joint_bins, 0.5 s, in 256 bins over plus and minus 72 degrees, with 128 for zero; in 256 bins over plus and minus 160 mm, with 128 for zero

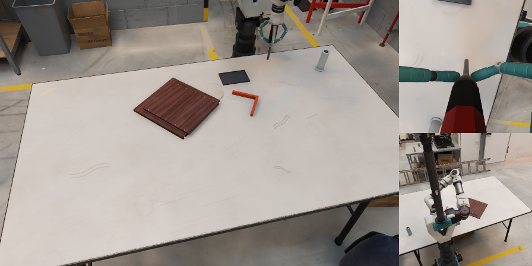R joints 120 14 -114 130 -81 61 133, 262 23 887, 0 1 -100, -91 42 1, 18, tips 0 -15 166, 13 8 166, -14 8 166. Torso joints 301. Base. Camera 1486 -702 1783, -63 18 -76, 26 96 1

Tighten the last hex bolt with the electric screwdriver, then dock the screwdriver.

134 169 115 137 123 135 80 5 128 128 128 128 128 128 129 128 128 126 128 128 128
